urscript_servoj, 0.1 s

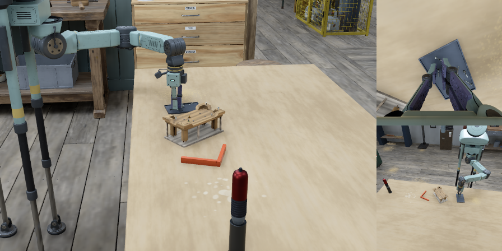R joints -39 86 86 99 94 94 136, 740 -93 28, 0 0 -100, 27 96 0, 11. Torso joints 613. Base. Camera 704 -1945 760, 4 91 -41, 100 -5 0
servoj([-0.6820, 1.4988, 1.5029, 1.7275, 1.6340, 1.6482, 2.3789])
rq_move(232)
set_torso([0.613])
set_base([0.000, 0.000, 0.0000])

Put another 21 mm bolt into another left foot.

servoj([-0.6857, 1.5000, 1.5088, 1.7227, 1.6336, 1.6414, 2.5002])
set_base([0.000, 0.000, -0.0001])
